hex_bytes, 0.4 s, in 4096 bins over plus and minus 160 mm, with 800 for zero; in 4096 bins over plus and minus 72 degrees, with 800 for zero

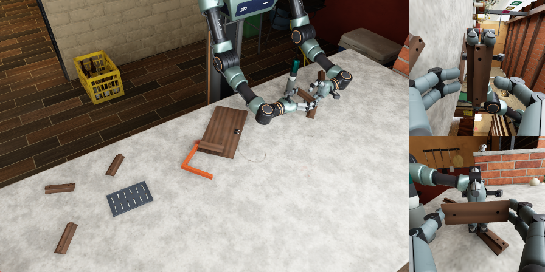R 456 871 1131, 86 0 52, 52 0 -86, 98, tips 0 -59 146, 12 56 147, -12 56 147. L 465 874 1136, -85 0 -53, 0 -100 0, 47, tips 0 33 130, 12 -31 131, -12 -31 131. Base. Camera 964, 0 70 71, 100 0 0

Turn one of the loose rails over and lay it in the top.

80080080080080080057580080080080080080080080080080280A74D8008008009EF800800800800800800800800800800800800
